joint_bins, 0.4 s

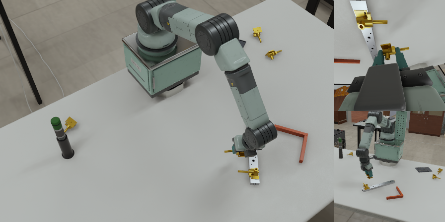R joints 2 60 2 78 5 61 23, 503 -11 100, -34 11 -94, -45 -89 5, 35. Camera 962 -648 1276, -50 35 -79, 57 82 0

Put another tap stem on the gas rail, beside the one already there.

127 156 133 91 151 134 154 0
